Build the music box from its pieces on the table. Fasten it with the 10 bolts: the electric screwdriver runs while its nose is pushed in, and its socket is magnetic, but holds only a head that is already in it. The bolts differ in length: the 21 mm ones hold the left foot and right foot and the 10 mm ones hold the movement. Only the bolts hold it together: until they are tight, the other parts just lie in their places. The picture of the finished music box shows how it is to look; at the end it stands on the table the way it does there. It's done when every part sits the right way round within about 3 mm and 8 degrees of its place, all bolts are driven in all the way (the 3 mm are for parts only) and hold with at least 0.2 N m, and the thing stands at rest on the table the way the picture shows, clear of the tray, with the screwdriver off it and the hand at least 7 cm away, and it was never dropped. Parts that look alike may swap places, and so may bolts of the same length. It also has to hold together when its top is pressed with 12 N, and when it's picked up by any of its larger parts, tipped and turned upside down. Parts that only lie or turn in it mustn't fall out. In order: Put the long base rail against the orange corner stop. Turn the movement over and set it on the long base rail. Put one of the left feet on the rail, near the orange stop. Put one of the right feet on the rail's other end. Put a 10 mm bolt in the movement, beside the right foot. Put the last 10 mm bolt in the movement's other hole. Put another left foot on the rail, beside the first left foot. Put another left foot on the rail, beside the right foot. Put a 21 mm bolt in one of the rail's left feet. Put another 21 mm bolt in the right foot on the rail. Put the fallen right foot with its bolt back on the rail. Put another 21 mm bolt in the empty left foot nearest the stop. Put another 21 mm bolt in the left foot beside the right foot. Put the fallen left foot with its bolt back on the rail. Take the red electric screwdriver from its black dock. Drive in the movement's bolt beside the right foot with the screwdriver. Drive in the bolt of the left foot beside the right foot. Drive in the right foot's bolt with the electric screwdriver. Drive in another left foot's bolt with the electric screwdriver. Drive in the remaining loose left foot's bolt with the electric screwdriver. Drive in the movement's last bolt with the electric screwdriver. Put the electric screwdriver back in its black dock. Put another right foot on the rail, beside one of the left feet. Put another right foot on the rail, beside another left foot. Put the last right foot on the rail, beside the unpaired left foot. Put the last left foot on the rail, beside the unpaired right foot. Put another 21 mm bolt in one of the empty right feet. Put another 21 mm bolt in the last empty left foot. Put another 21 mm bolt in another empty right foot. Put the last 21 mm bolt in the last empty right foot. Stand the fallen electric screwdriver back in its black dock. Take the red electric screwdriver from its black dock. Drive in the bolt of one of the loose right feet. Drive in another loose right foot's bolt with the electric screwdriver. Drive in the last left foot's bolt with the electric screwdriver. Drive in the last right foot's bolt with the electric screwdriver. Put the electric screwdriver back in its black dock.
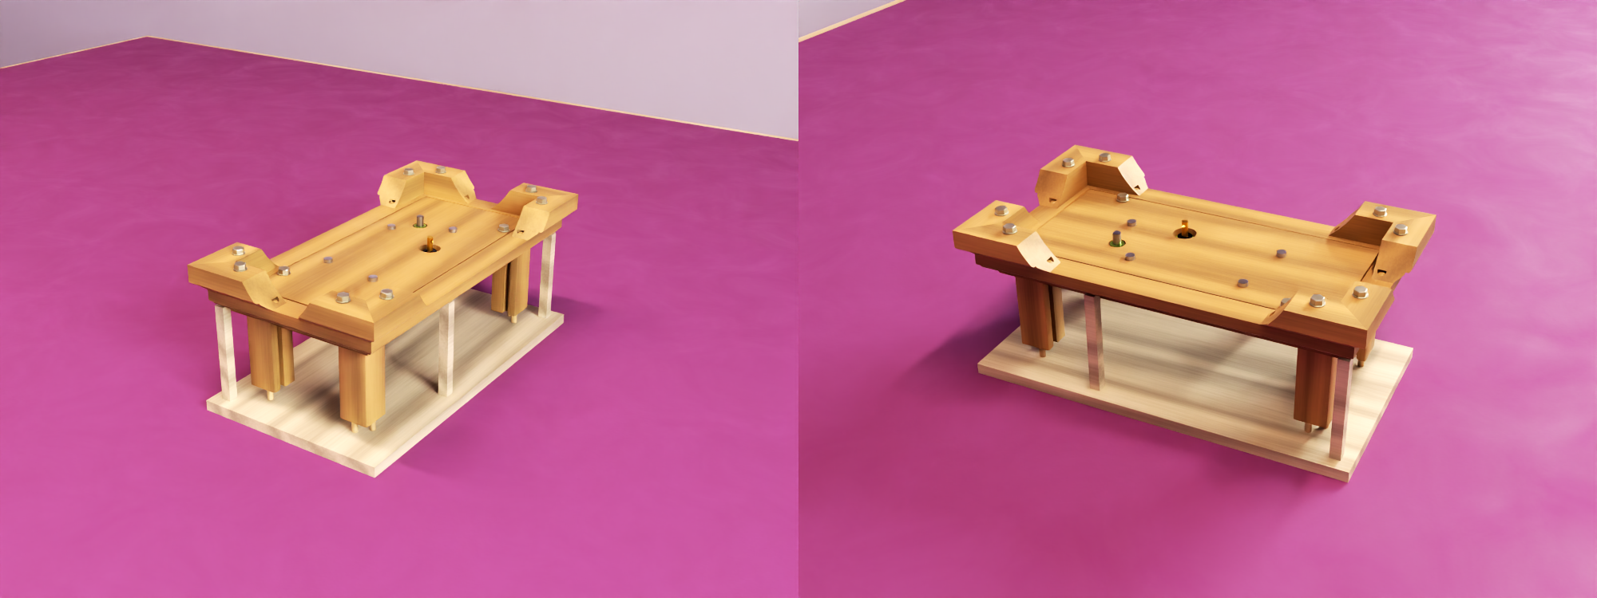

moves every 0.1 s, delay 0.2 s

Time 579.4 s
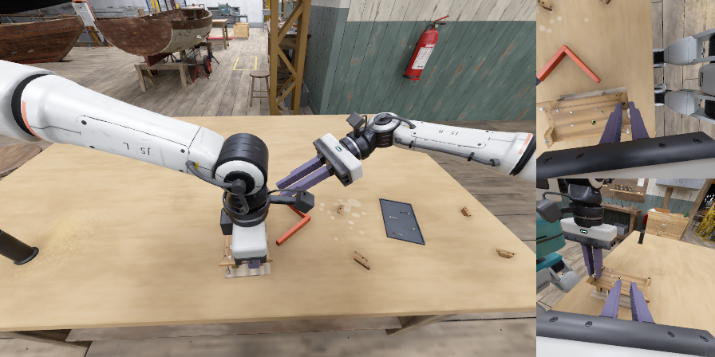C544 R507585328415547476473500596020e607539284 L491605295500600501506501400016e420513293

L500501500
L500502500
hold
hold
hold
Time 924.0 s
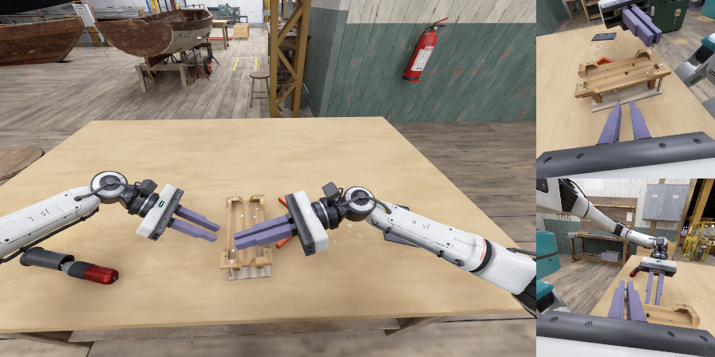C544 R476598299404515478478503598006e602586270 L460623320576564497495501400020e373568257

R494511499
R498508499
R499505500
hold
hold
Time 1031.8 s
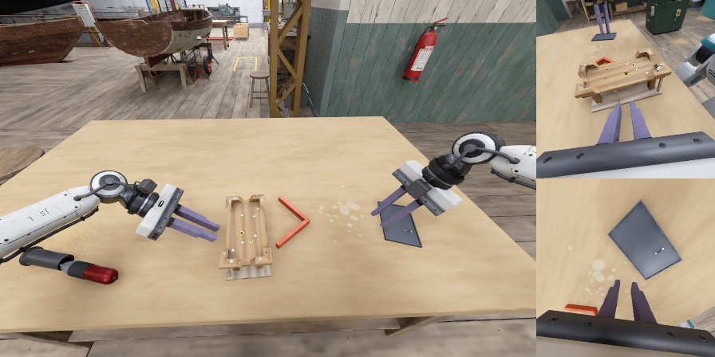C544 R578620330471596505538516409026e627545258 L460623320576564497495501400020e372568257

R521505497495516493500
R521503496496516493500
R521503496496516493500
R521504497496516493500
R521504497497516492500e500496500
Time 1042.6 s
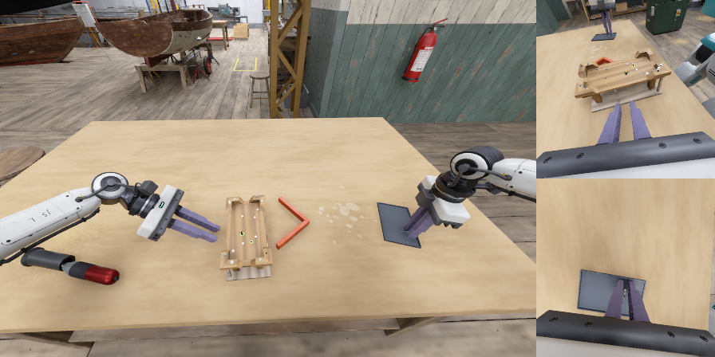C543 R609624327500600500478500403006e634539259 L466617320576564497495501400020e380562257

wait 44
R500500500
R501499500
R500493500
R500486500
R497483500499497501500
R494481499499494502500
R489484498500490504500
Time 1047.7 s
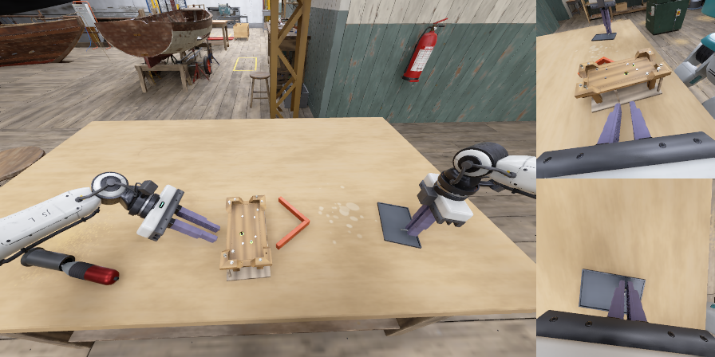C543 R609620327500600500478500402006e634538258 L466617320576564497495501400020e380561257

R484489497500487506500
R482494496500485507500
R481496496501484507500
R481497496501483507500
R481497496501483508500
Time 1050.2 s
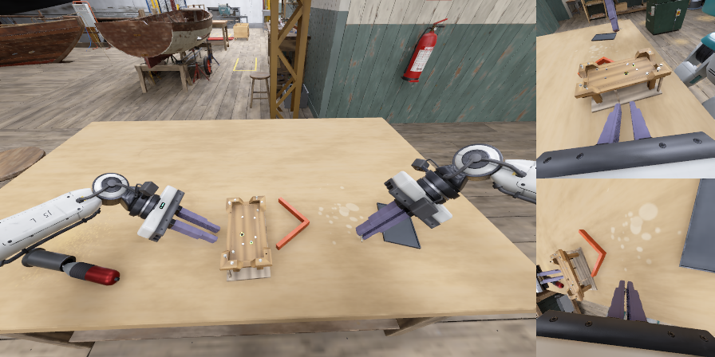C543 R561607316441580493578555471006e635541256 L466618320576564497495501400020e380562257

R482496496510487509500
R483496496510488508500
R482495495510489508500
R481495496511489509500
R482496496512488509500e499501503
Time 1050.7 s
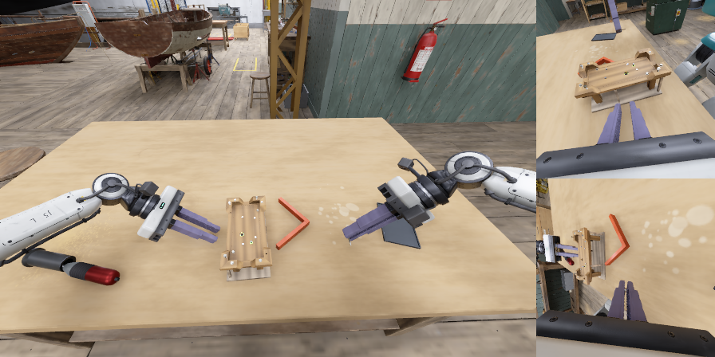C543 R551605313431572492572570501006e635543256 L466618320576564497495501400020e380562257

R482496496512489509500
R482495496512489508500
R482496495512489508500
R482495496512490509500
R483495496512491509500
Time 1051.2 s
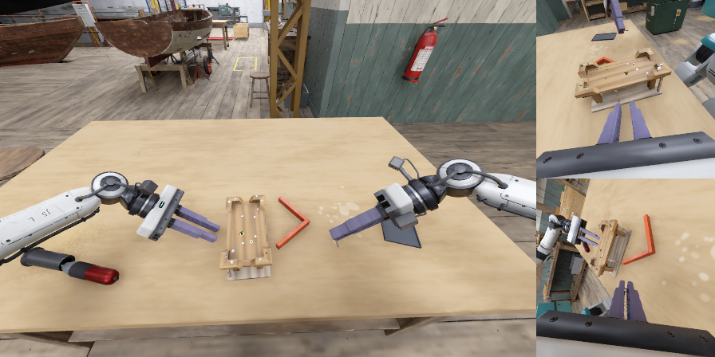C543 R541602311422562490556576532006e634544257 L466616320576564497495501400020e380561257

R483496495513491509500
R482495496514491509500
R482495496513492509500
R483495496513492509500
R483495496514492509500
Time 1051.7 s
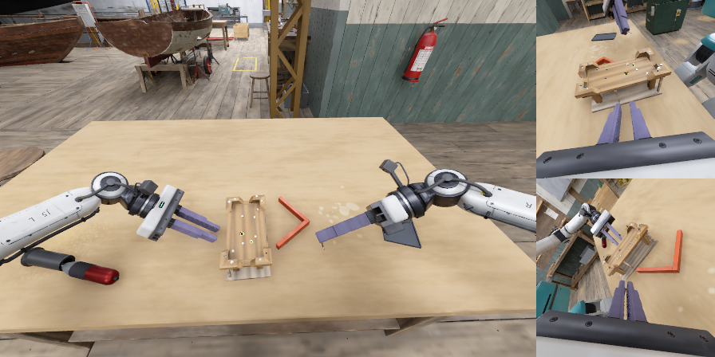C543 R531599309414550489535573559006e633548259 L466617320576564497495501400020e380561257

R483495496514493509500
R483495495514493509500
R483495495515494508500
R482495496515494508500
R483495496515494509500
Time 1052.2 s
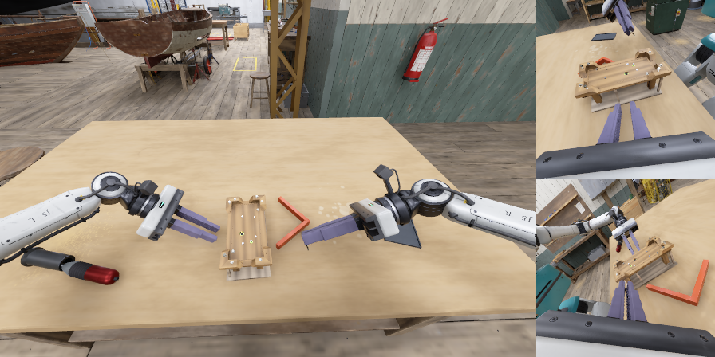C543 R522597306408538488514559580006e631554260 L466617320576564497495501400020e380561257

R483496496515495509500
R483496496515496509500
R483495496515496509500e494512504
R483495496515496509500
R483495496515496509500
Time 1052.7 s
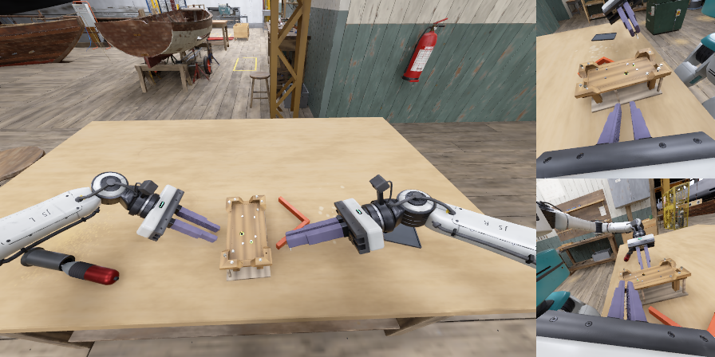C543 R512594304404525488497534594006e628561261 L466617320576564497495501400020e380562257

R483496496515497509500
R485498497514498508500
R487501497511498507500
R492505498507499504500
R496508499504500502500
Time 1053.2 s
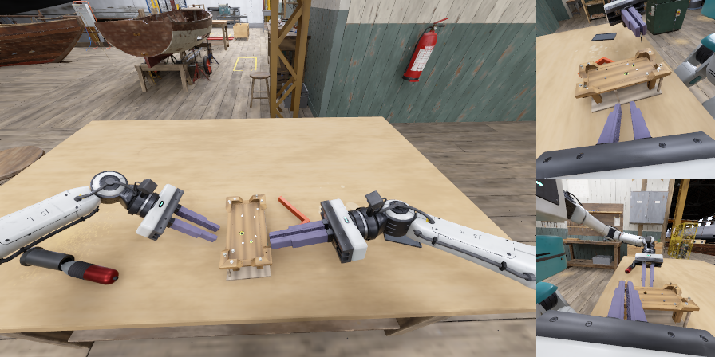C544 R496599301402513488489506599006e617576260 L460623320576564497495501400020e373568257

R498509499
R499507499
R500504500
hold
hold
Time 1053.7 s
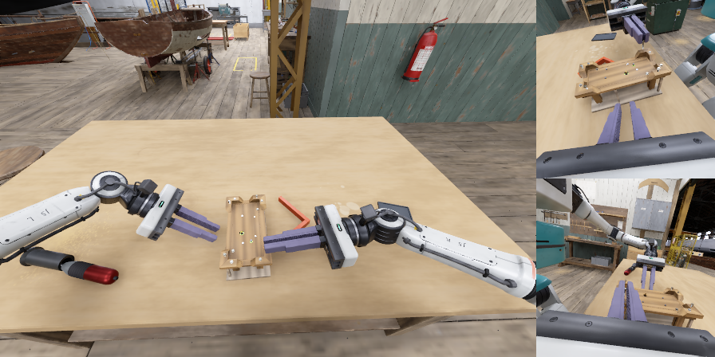C544 R495603301401510488488501599006e615579260 L460623320576564497495501400020e373568257

hold
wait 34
R500501499501499500500
R500501499502499500500
R500502500
R500502500
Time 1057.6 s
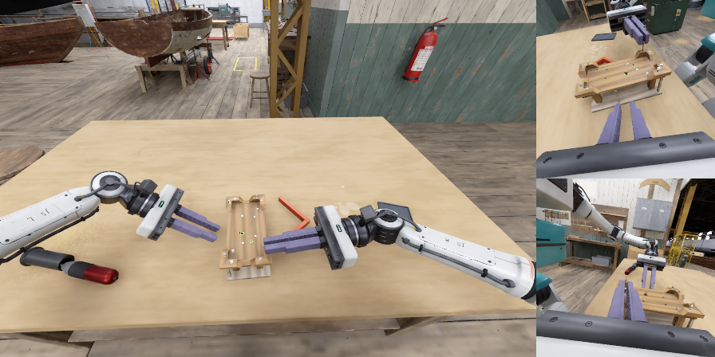C544 R495603300401510487487499599006e615579260 L460623320576564497495501400020e373568257

R500503500
R500503500
R500503500
R500503500
hold
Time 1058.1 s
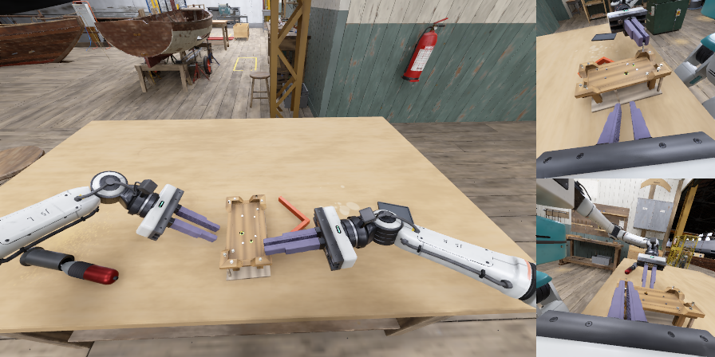C544 R495604300401510487487499599006e615580260 L460623320576564497495501400020e373568257

hold
hold
hold
hold
hold
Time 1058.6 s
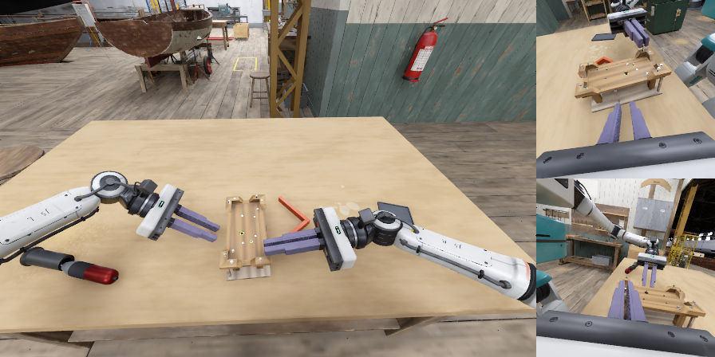C544 R495605300401510487487499599006e615580260 L460623320576564497495501400020e373568257

hold
R500502500
R500504500500500500509
R499504500
R499504500
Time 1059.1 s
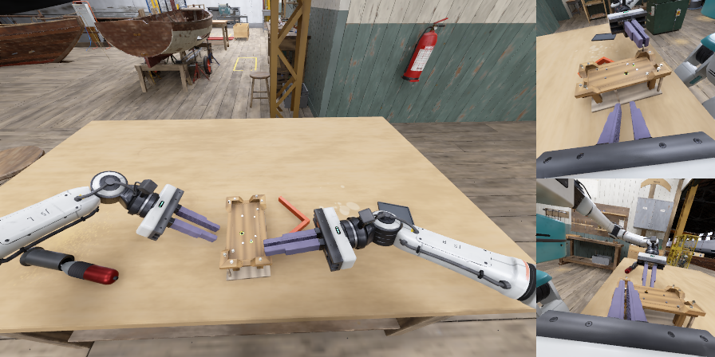C544 R495606300401510487487499599006e614580260 L460623320576564497495501400020e373568257

R500503500
R500503500
hold
hold
R499501500
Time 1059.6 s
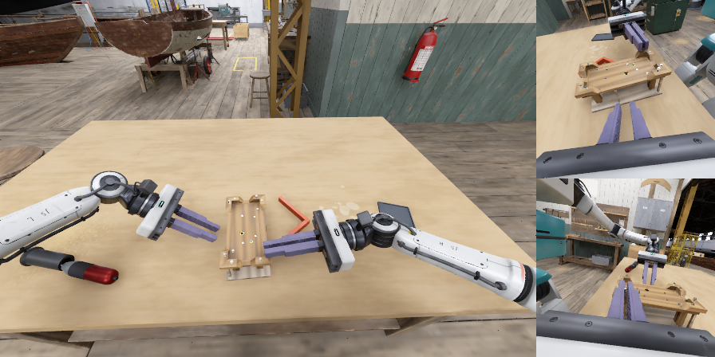C544 R495607300401510487487499599007e614581260 L460623320576564497495501400020e373568257

hold
hold
hold
R500501500
R500501500500500500515
R500500500500500500507
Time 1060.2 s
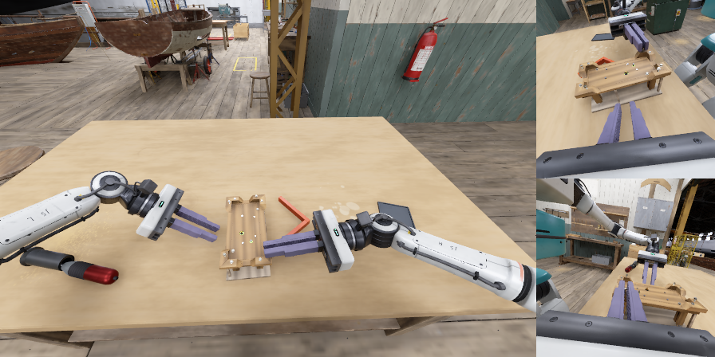C544 R494607300401510487487499599007e614581260 L460623320576564497495501400020e373568257

hold
hold
hold
hold
R500500500
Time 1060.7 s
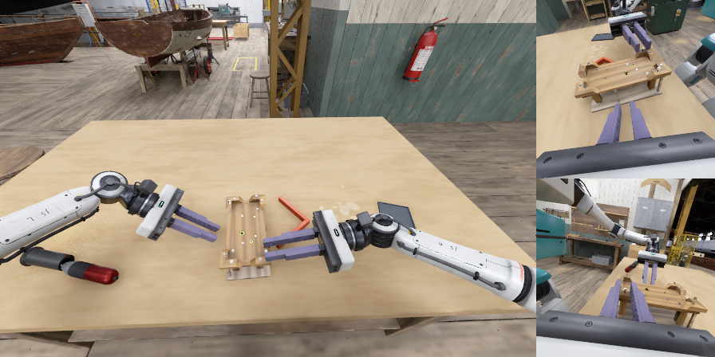C544 R495608300401510487487499599014e614581259 L460623320576564497495501400020e373568257

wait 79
L499495500
R500499500 L498487500
R500497500 L496476500
R500495500 L493467500499499500540
R500494500 L491467499497497502540
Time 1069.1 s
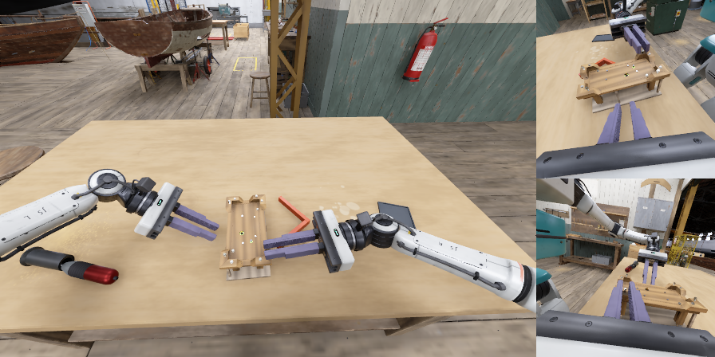C544 R495607300401510487487499599014e614581259 L459619320576564497494501400020e371566257

R500493500 L489474498495495504540
R500491501 L488486497492493505540
R499488502500501499486 L487496497490490506540
R494488508500501496500 L487501496489488507520
R489490515501501492500 L487502496489488508500
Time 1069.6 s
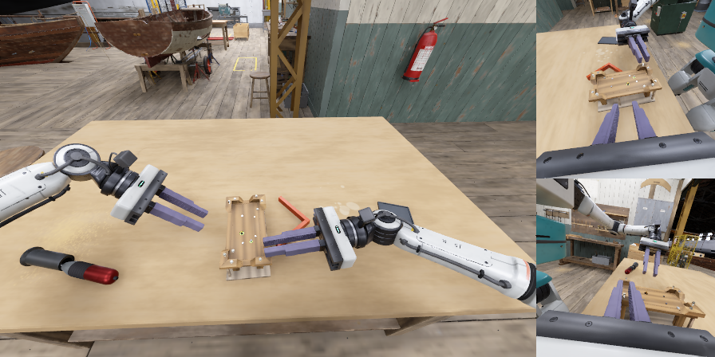C544 R494603301401511488487499599014e615579260 L453607319572569498505492400052e368559255

R483495524501501488500e490480532 L487503496489488508500
R479500530501501484500 L486503495490487508500
R479503533501502483500 L486502495490486507500
R481505531501502484500 L486501495490487507500
R486509523501502487500 L486502495491487508500
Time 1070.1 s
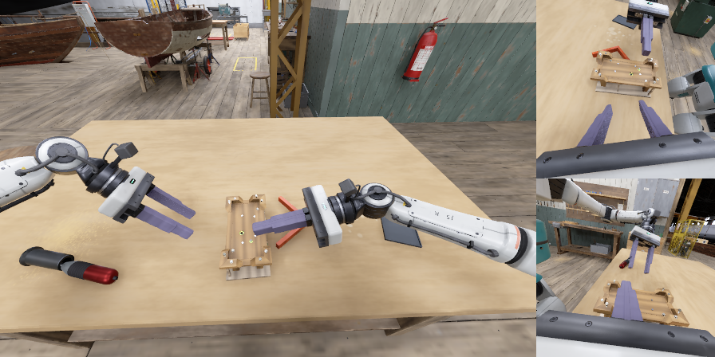C544 R486600312405531489489500599000e608568277 L446607316562579499531475408061e366555252

R491513515501502491500 L486502495491486508500
R496516508 L487502495492486507500
R500517503500500499500 L487502496492486507500
R501514500 L486502496492485508500
R500509499 L486502496493485508500
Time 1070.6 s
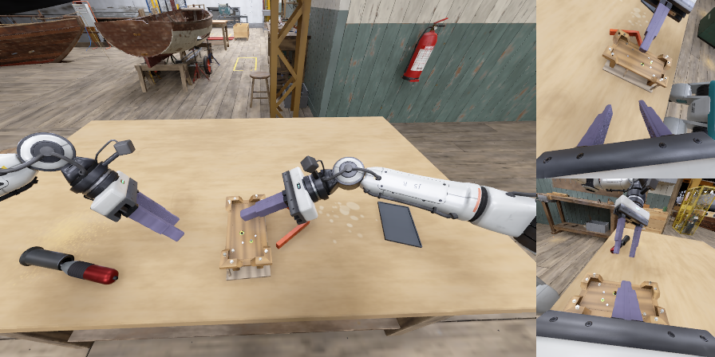C544 R480606322412546492491500600000e601565285 L438609313550586500557467425061e365552250

R500505500 L486502495494485507500
L486502495494485507500
L486502495494484507500
L486501495494484507500
L485501495495484507500
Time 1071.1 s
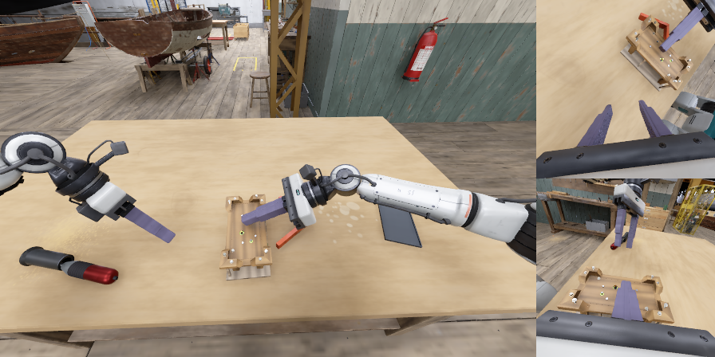C544 R481609321412546492491501600000e600566284 L430609311538593502580468450061e363550247

L486502496495484507500e499493497
L486502496495484507500
L486502495496484507500
L486502495497484507500
L486501496497484507500
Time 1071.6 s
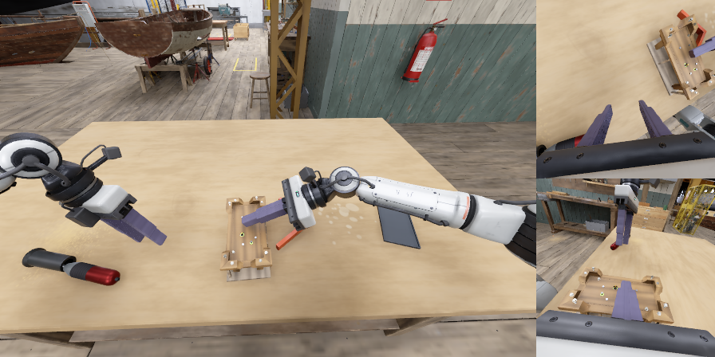C543 R487604322412546491490501600000e607560286 L429605308524597502595477481061e370542245

L486501495498483507500
L486501495498483507500
L486501495498484507500
L486501495499484507500
L486501495500483507500
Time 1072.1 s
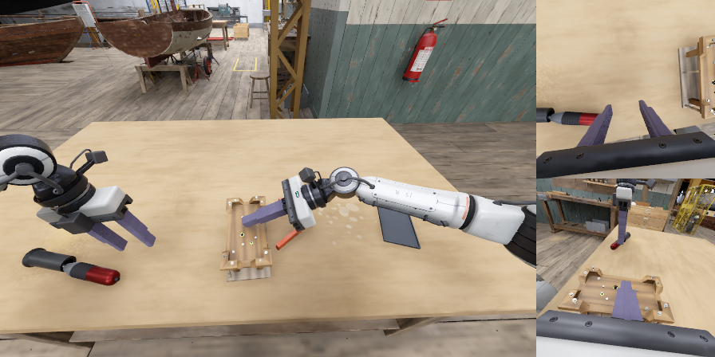C543 R487604322412546491490501600000e607560286 L422606306511599504598489513061e369542243

L486501495500483507500
L485501495500483506500
L485501496501483506500
L486501495501483507500
L486500495501483507500
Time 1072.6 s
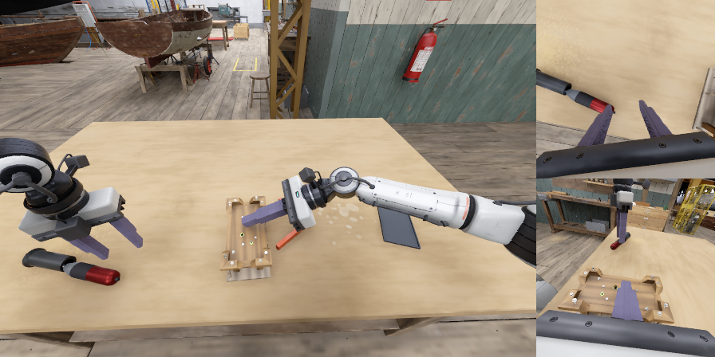C543 R487604322412546491490501600000e607560286 L414606303497600505590501544061e369541241

L486500496502484506500
L486500495503484506500
L486501495503483507500
L486501496504483507500
L486500495504484506500
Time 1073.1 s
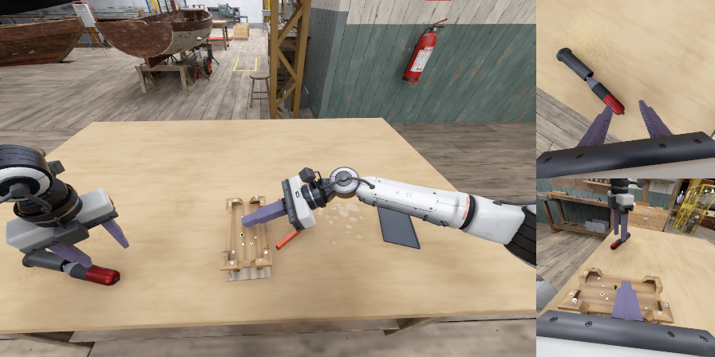C543 R487604322412546491490501600000e607560286 L406606300483598506570508571061e368541240

L486500495504484506500
L486500495505484506500
L486500496506484506500
L486500495506484506500
L486501495506484506500
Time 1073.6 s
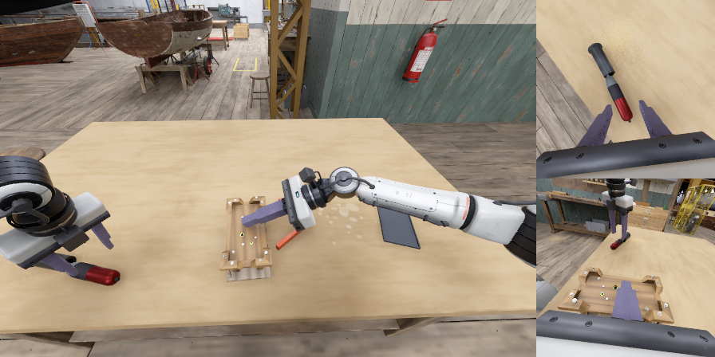C543 R487604322412546491490501600000e607560286 L399606298470595507544508590061e368541238

L488504496505487505500
L491507496504490504500
L494511497502493503500
L497515499501497502500
L499514500
